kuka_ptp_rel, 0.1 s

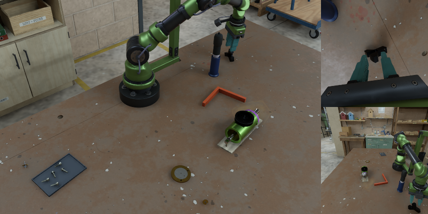R joints -54 47 43 83 -48 71 11, 62 497 76, -10 3 -99, -92 37 10, 33. Camera 884 -635 871, -58 49 -65, 65 76 0

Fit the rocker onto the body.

PTP_REL {A1 0.03, A2 0.59, A3 -0.18, A4 0.07, A5 -0.16, A6 -0.62, A7 -0.29}
